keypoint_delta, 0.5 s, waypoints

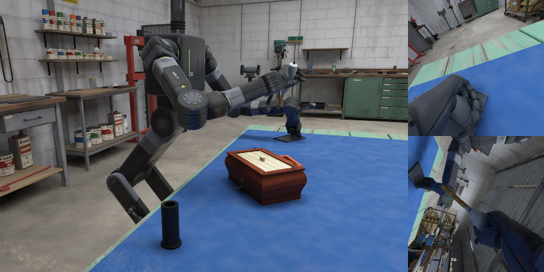R 379 82 1215, 95 11 30, -26 -29 92, 0, tips 18 66 115, 20 78 126, 4 43 122, -12 59 120, -28 65 109. L 504 402 1577, 25 97 -7, -15 -3 -99, 0, tips 18 -38 105, 19 -56 106, 7 -43 68, -10 -41 60, -21 -40 54. Base. Camera 401, 0 24 97, 100 1 0

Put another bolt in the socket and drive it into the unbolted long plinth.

R500499500500501500500501500t501518487i500495500m501492495r500500500l500499500 L500505500499499499499499499t499499500i500502501m500500506r500500506l500501506 B500500500
